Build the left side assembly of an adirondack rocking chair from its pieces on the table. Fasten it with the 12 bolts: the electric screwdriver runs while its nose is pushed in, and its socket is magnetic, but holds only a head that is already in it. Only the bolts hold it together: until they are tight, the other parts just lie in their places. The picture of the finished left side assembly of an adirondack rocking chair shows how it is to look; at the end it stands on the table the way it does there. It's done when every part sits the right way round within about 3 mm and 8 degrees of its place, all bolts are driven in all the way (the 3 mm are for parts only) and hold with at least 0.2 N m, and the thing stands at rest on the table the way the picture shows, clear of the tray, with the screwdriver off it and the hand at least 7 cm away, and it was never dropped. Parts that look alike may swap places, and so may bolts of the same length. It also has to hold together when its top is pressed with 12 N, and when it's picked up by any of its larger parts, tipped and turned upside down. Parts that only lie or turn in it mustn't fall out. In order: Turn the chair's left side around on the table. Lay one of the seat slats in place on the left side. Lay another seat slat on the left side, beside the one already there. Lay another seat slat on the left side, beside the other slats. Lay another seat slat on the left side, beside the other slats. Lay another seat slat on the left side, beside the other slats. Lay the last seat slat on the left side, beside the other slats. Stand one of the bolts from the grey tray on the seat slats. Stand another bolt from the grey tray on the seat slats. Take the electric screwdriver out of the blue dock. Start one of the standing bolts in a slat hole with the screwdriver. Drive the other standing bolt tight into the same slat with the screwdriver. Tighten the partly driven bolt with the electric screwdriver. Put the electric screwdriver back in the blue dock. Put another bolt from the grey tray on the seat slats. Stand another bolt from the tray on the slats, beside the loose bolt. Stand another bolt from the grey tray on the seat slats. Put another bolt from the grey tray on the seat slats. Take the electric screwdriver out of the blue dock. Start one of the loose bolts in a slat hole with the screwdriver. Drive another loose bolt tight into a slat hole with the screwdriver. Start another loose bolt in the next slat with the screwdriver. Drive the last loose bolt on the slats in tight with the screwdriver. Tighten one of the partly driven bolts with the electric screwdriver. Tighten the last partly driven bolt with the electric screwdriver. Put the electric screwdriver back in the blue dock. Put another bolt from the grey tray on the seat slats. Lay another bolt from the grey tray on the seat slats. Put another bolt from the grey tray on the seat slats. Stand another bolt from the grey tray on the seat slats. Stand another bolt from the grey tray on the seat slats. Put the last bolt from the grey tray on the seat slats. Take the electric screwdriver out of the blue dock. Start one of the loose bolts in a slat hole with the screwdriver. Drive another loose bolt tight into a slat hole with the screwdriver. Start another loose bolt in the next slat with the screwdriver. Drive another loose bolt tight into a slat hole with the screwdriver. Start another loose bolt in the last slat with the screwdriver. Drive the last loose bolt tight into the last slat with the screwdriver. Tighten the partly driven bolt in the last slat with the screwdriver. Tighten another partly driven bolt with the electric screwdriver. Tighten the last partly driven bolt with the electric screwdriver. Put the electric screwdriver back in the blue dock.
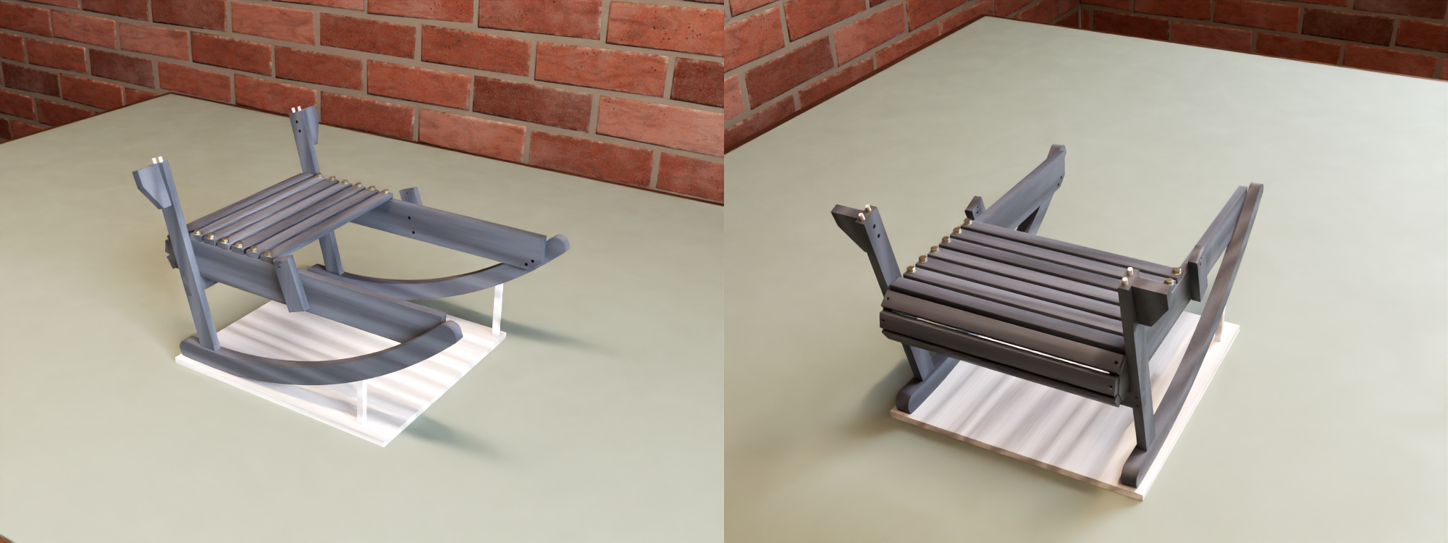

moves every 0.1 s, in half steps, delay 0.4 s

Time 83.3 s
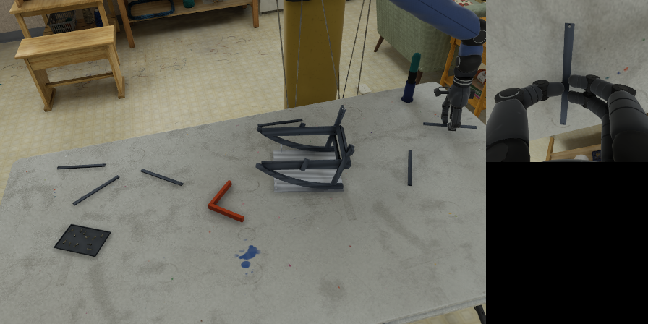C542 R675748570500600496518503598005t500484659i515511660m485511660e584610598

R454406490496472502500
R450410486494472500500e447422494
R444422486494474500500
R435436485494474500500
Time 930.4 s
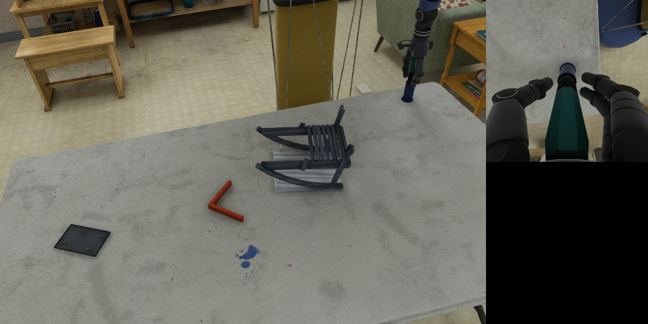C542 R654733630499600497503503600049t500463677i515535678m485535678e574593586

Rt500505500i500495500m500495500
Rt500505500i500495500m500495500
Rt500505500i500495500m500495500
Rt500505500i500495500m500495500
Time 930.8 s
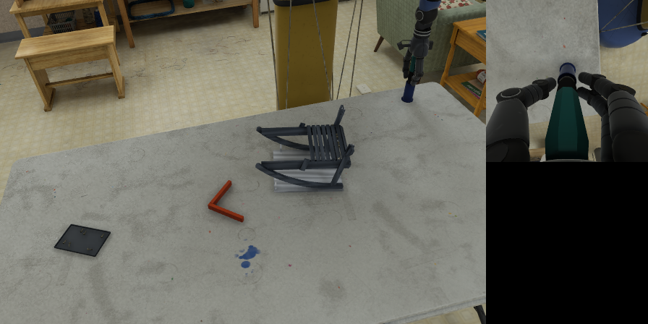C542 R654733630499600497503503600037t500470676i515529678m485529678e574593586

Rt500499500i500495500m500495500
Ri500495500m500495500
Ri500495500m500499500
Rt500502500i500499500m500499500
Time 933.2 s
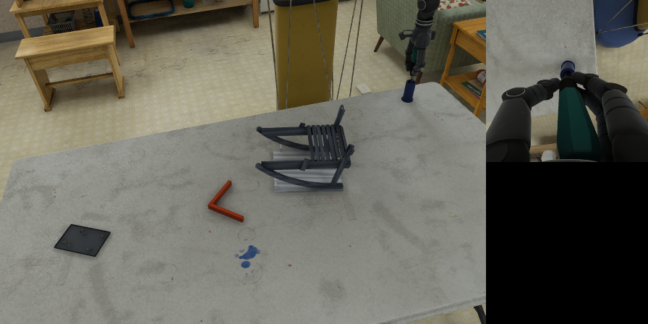C542 R654721630499600497503503600018t500477676i515517678m485519678e573586585

R480456484
R487468488
R491482492
R496492499
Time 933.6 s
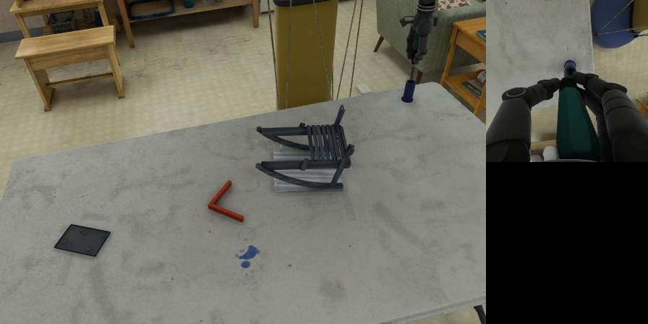C542 R652708628500600497503503600018t500477676i515517678m485519678e568575583

hold
hold
hold
hold
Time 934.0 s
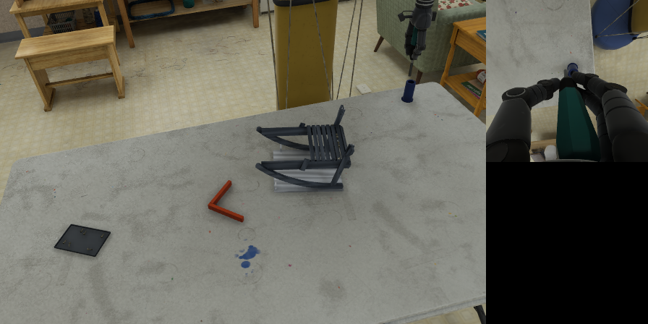C542 R649701625499600497503503600018t500477676i515517678m485519678e563570582

hold
hold
hold
hold
Rm500480492
hold
hold
hold
hold
hold
hold
hold
hold
hold
hold
hold
hold
hold
hold
Rm500480491
hold
hold
hold
hold
hold
hold
hold
hold
hold
hold
hold
hold
hold
Rt500519493
hold
hold
hold
hold
hold
hold
hold
hold
hold
hold
hold
hold
Ri500483493
hold
hold
Rm500480491
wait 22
Rm500479491
hold
hold
hold
R499496501
R494494495
R487494485
R475494471
R463494457
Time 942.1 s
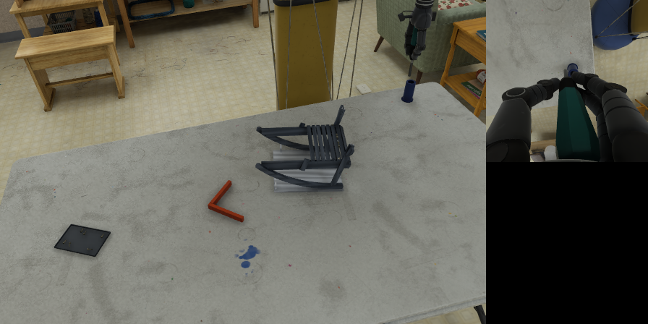C542 R648701625499600497503503600018t500477676i515517678m485519678e563570582

R453492442
R444488431503500500500e420484480
R437486424
R436488423
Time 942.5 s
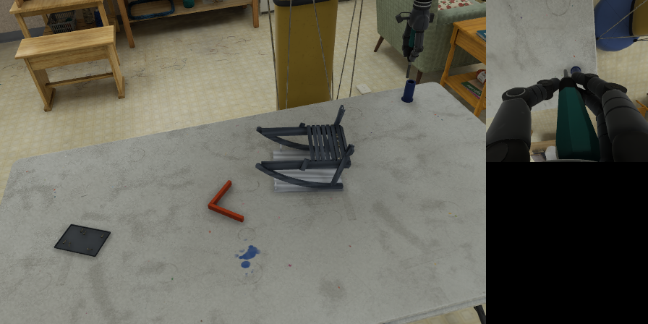C542 R644701620499600497503503600018t500477676i515517678m485519678e559569580

R434492421501500501500
R437492421e419488490
R438490420
R438490422500500500500
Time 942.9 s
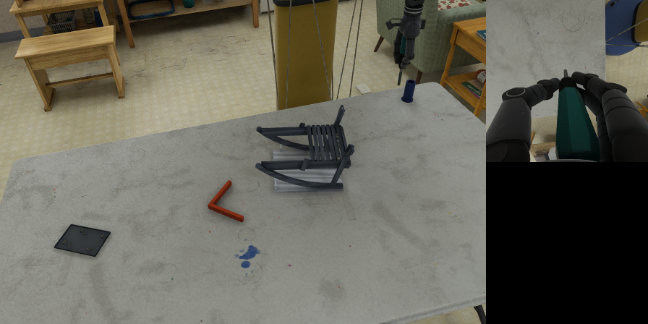C542 R631699604499600499503501600018t500477676i515517678m485519678e542566576

R436490420501500501500e426490496
R437488415
R440486418500500500500
R438488420500500500500e438490505
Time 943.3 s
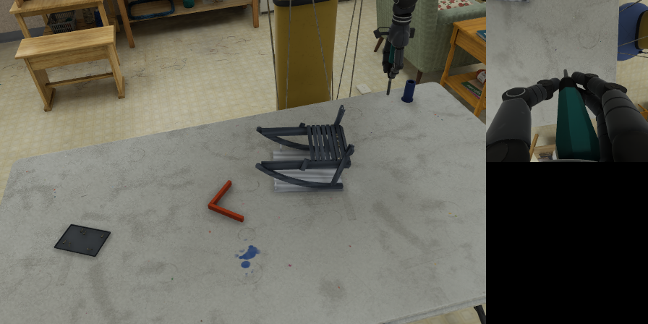C542 R616698587499600499502501600018t500477676i515517678m485519678e524564574

R438486420500500500500
R437486418501500501500
R434486418e452492504
R434488418500500500500
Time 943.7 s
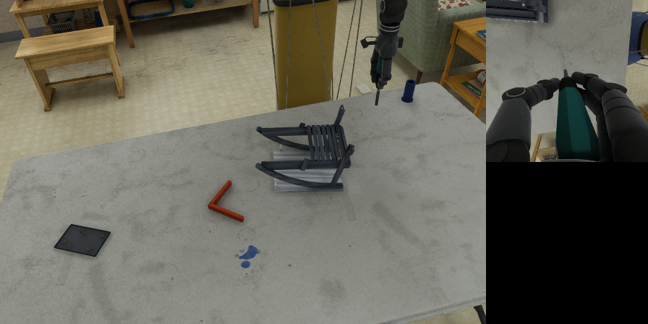C542 R602697569499600501502499600018t500477676i515517678m485519678e509562574

R437488418t500519493
R436490420500500500500m500479490e470498505
R438490422
R444490428500500500500
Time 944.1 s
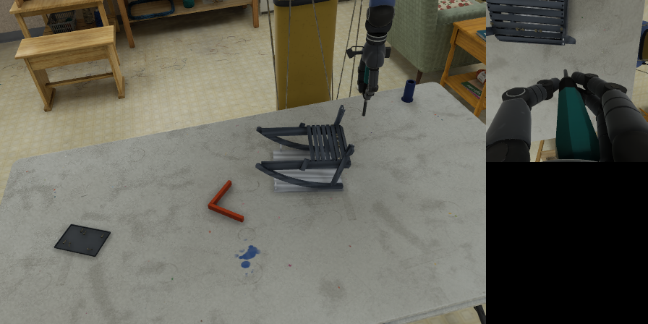C542 R589695553499600502502498600018t500477676i515517678m485519678e497559576

R450492442501500501500
R461492454
R474492470
R485492483
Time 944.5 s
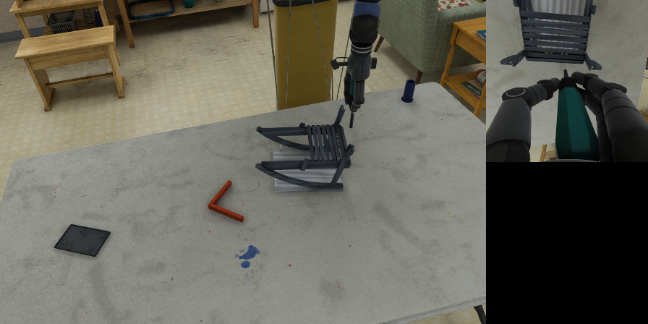C542 R572694533499600503502497600018t500477676i515517678m485519678e489558577

R496494493
hold
hold
hold
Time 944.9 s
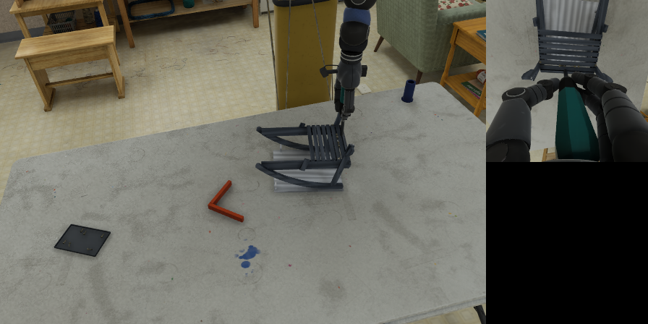C542 R564693523499600504502496600018t500477676i515517678m485518678e486558578

hold
hold
hold
hold
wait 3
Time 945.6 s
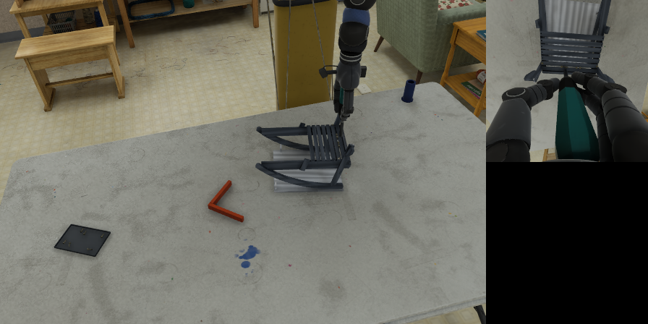C542 R564693522499600504502496600018t500477676i515517678m485518678e486558578

R502494504501500499500
Re507500498
hold
hold
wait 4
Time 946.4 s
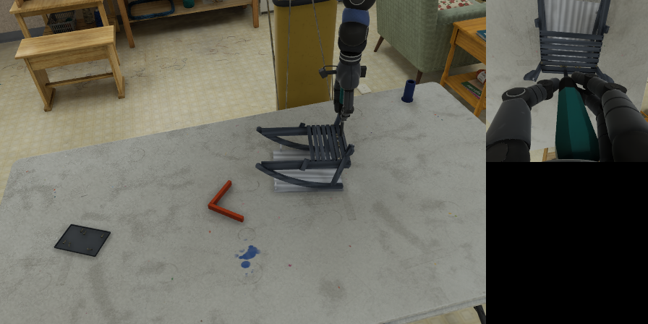C542 R564693523500600504502496600018t500477676i515517678m485518678e486558578

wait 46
Rt500518493
hold
hold
hold
hold
hold
hold
hold
hold
hold
hold
hold
hold
hold
hold
hold
hold
hold
hold
hold
hold
Rm500479490
hold
hold
hold
Ri500483492
hold
hold
hold
Ri500483493
hold
hold
hold
hold
hold
hold
hold
hold
hold
hold
hold
hold
hold
hold
hold
hold
hold
hold
hold
R500496503
R499502501
R494508500
R490514499
R487518499
R489518500
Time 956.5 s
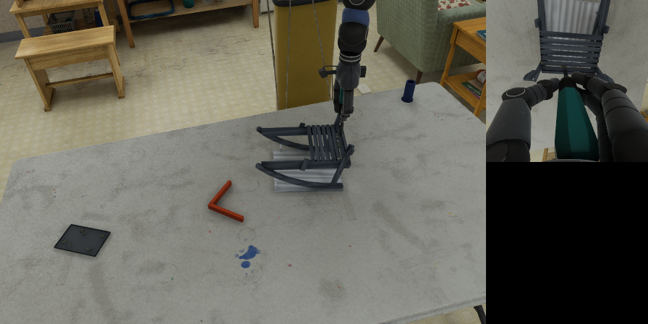C542 R564693523500600504502496600018t500477676i515517677m485518678e486558578

R493514502
R499508501
R501504501
R503502503
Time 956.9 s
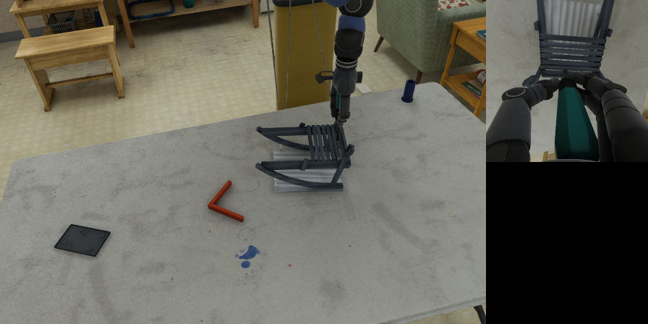C542 R561698522499600504502496600018t500477676i515517677m485518678e485560578

R503502503
hold
R504496501
R506494503
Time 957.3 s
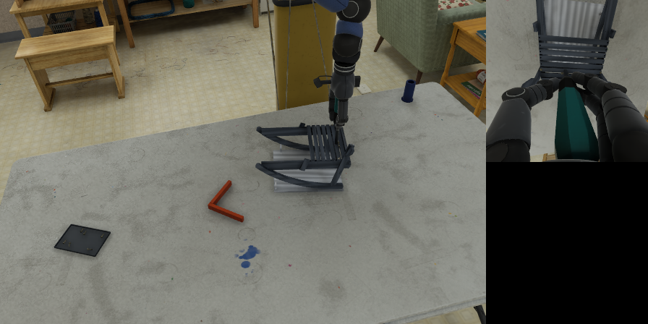C542 R560701522500600504502496600018t500477676i515517677m485518678e485562577

R506492503
R503488503
R502484504
R500484503
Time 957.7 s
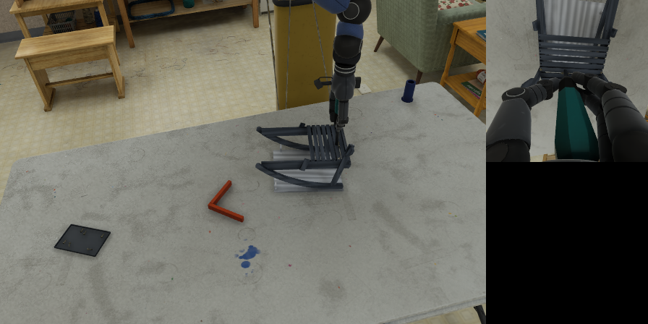C542 R561702521500600504502496600018t500477676i515517677m485518678e486563577

R500486503
R502486504
R506484505
R509476508
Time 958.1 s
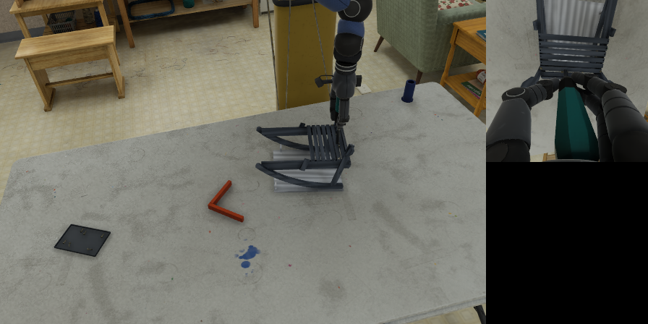C542 R561700522500600504502496600018t500477676i515517677m485518678e486562577

R512470511
R509472511
R506480508
hold
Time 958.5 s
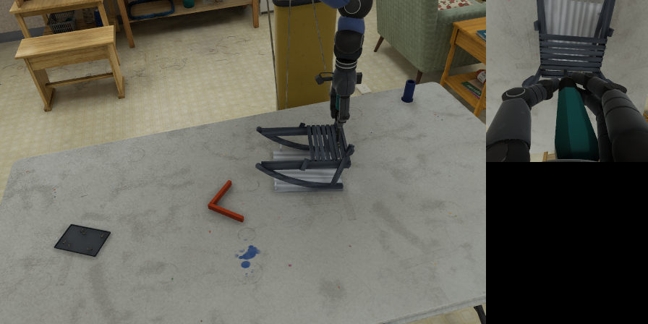C542 R562698522500600504502496600018t500477676i515517677m485518678e485561578

R503494503
hold
hold
hold
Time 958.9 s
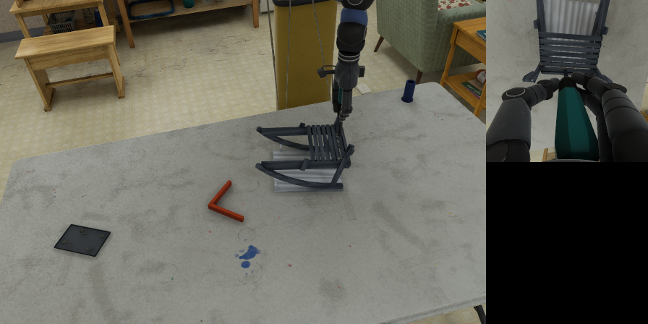C542 R563693523500600504502496600018t500477676i515517677m485518678e485558578

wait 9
Rt500518494
hold
hold
Rt500519493i500484493
hold
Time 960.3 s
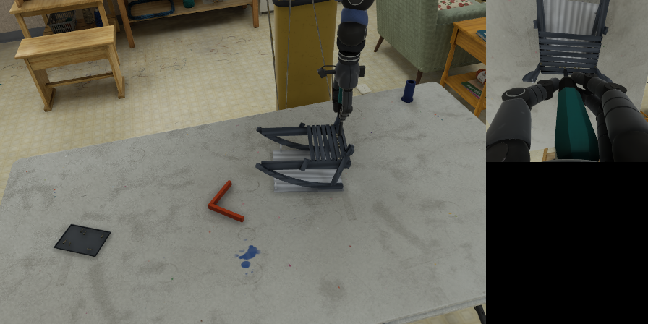C542 R563693523500600504502496600018t500477676i515517677m485518678e485558578

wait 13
Rt500520493
hold
hold
hold
hold
hold
hold
Rm500480491
hold
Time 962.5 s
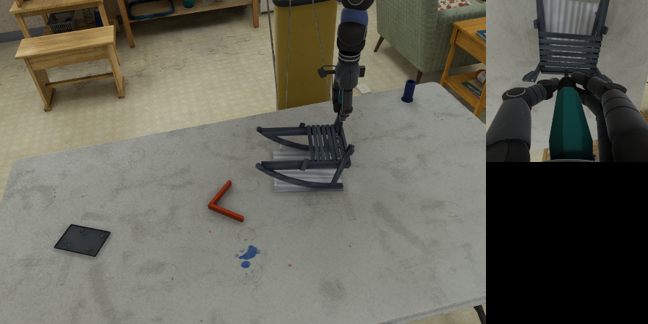C542 R563693523500600504502496600018t500476677i515516677m485518677e485558578

hold
hold
hold
hold
Rt500520492
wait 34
Ri500485494
hold
hold
hold
hold
hold
hold
hold
hold
hold
hold
hold
hold
Rm500481492
hold
hold
hold
hold
hold
hold
Rt500521492
hold
hold
hold
hold
hold
hold
hold
hold
hold
hold
hold
hold
hold
hold
hold
hold
hold
hold
hold
hold
R502494504499500501500
R502494504496500502500
hold
R501496501497500500500
R501496501497500500500
R502496504497500500500
R502494504497500500500
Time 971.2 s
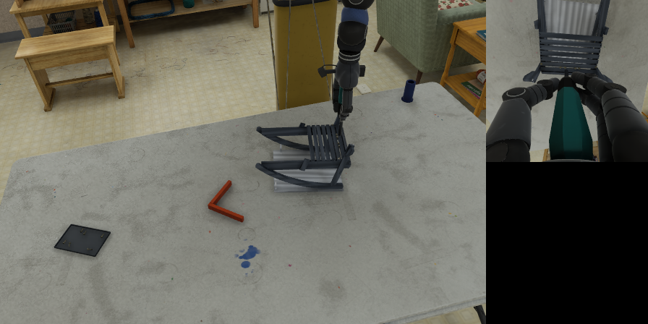C542 R563693523499600503502497600018t500477677i515516677m485518677e485558578

hold
Rt500521491
hold
hold
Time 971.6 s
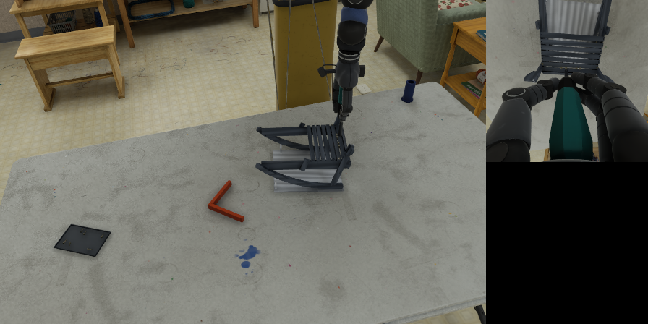C542 R563694523499600501502499600018t500477677i515516677m485518677e484558578

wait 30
R502500504
R502504504
R500512503e510510495
R499518501
R499520501
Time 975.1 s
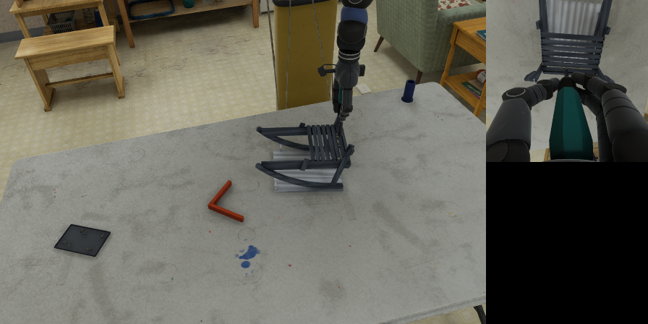C542 R563694523499600500502500600018t500477676i515516677m485518677e484558578

R499518501
R500510503
R500504506
R502502504
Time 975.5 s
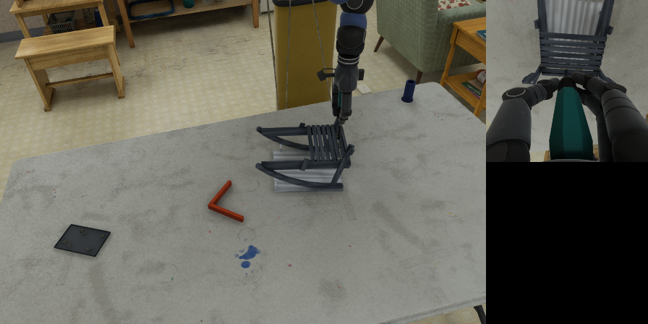C542 R563698523499600501502499600018t500477676i515516677m485518677e485559578

R502502504
R503502503
R503504503
R502506504
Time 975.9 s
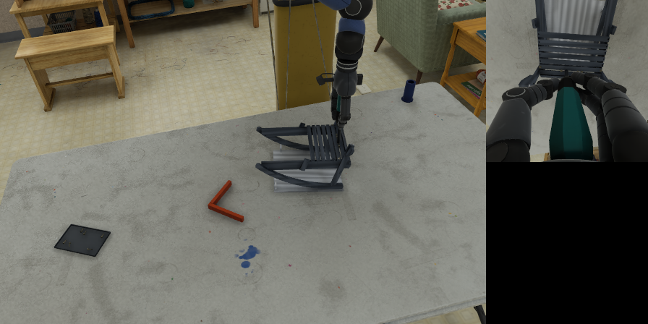C542 R563701523499600501502500600018t500477676i515516677m485518677e485562577

hold
hold
hold
hold
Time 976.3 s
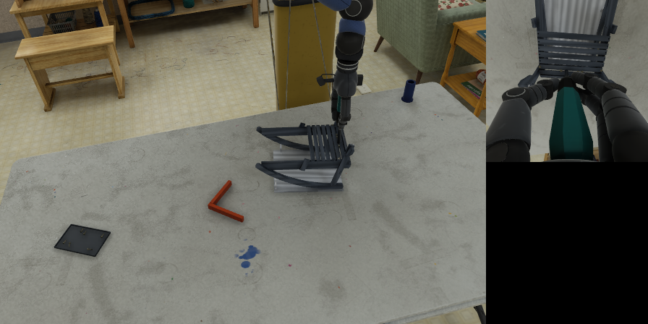C542 R563701523499600500502500600018t500477676i515516677m485518677e485562577

hold
hold
hold
hold
hold
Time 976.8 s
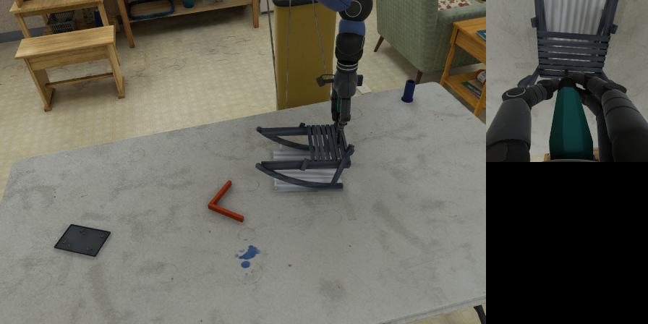C542 R563702523499600500502500600018t500477676i515516677m485518677e485563577

hold
hold
hold
hold
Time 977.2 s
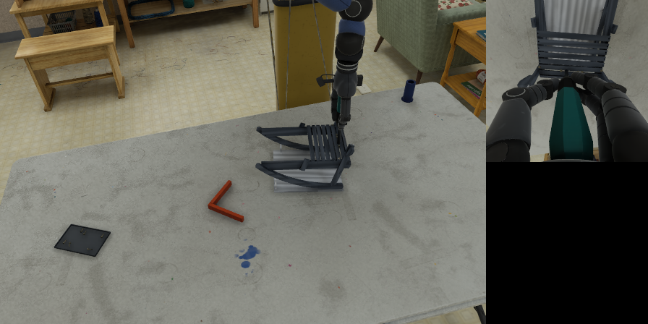C542 R563702523499600500502500600018t500477676i515516677m485518677e485563577

hold
hold
Rm500482492
hold
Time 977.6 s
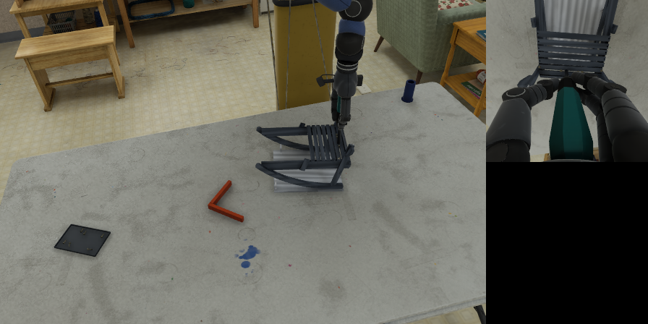C542 R563702523499600500502500600018t500477676i515516677m485518677e485563577

hold
R500496503
R502492504
R503486503
R503478503
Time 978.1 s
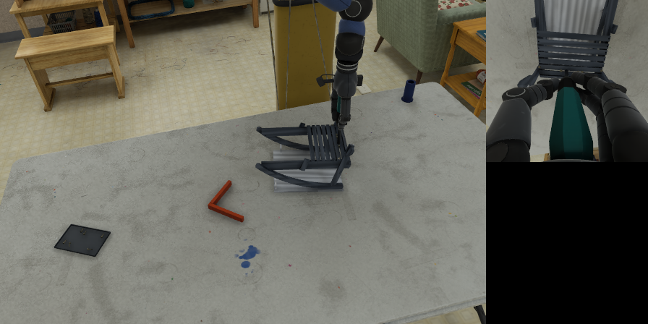C542 R563702523499600500502500600018t500477676i515516677m485518677e485563577

R501472501
R500470500
R498472490
R495476479
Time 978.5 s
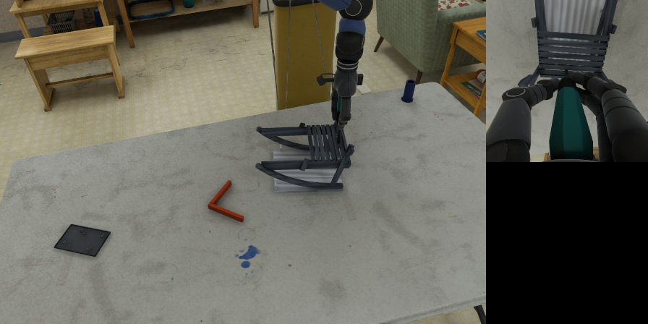C542 R563700523499600500502500600018t500477676i515516677m485518677e485562577

R490480463
R484484450t500521491e523500497
R483490445
R484492447e521520492
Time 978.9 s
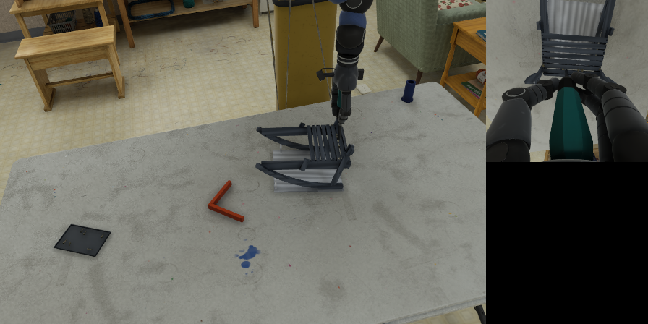C542 R562695522499600500502500600018t500477676i515516677m485518677e484559578

R489494459e515530493
R492496473
R497496489e507524496
R500492497
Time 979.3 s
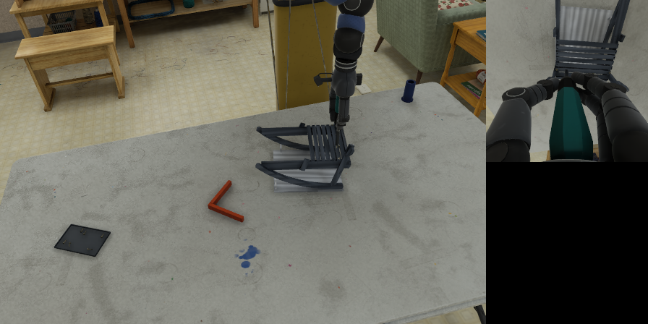C542 R559694510499600501502499600018t500477676i515516677m485518677e487559577

hold
R503496503
hold
hold
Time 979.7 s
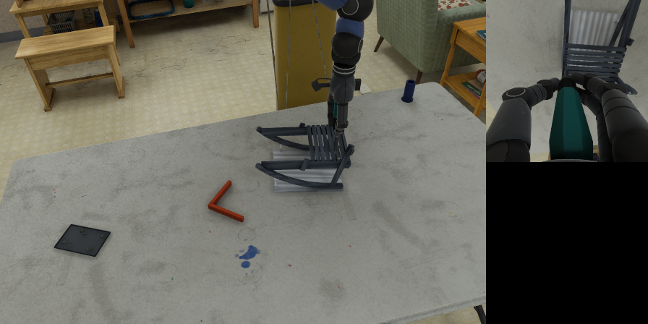C542 R557694505499600501502499600018t500477676i515516677m485518677e488562577

hold
hold
hold
hold
hold
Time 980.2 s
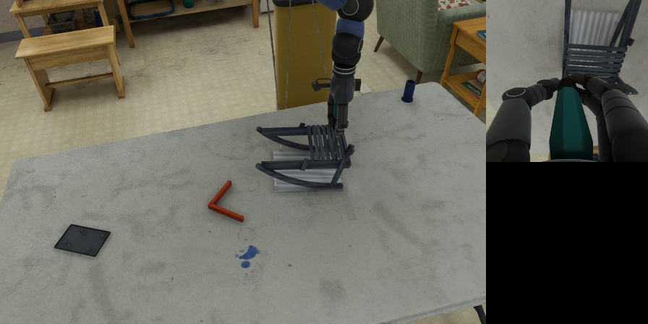C542 R557694505499600500502500600018t500477676i515516677m485518677e488563577

hold
hold
Rm500482493
hold
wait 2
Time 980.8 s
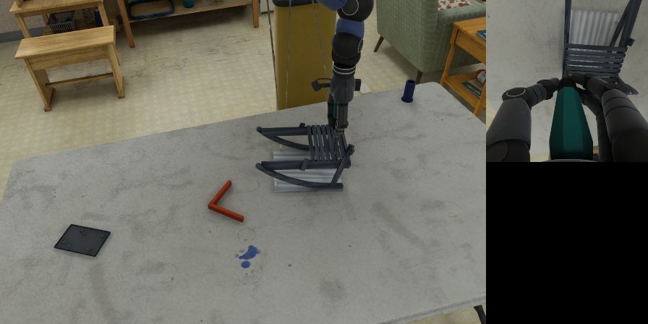C542 R557694505499600500502500600018t500477676i515516677m485518677e488563577

Ri500485494
hold
hold
hold
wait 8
